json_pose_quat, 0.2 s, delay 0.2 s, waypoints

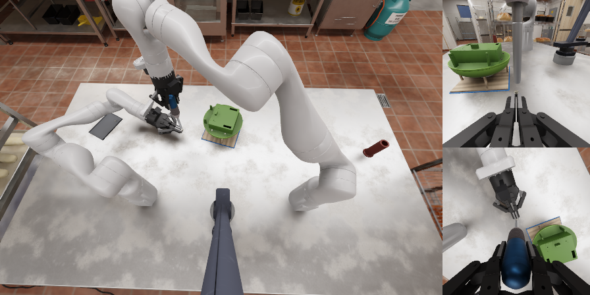R 350 199 274, -1 1 -100, 78 -63 -1, 34. L 360 223 68, -33 -91 -27, -94 34 -1, 2. Camera -98 2 805, 44 1 -90, 3 -100 0
{"right": {"position": [0.350, 0.199, 0.274], "rotation": [0.005, -0.902, -0.432, 0.000], "gripper": 0.034}, "left": {"position": [0.360, 0.223, 0.068], "rotation": [0.494, 0.455, -0.653, 0.349], "gripper": 0.002}}

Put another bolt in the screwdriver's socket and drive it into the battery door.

{"right": {"position": [0.353, 0.199, 0.257], "rotation": [0.005, -0.902, -0.432, 0.001], "gripper": 0.000}, "left": {"gripper": 0.000}}
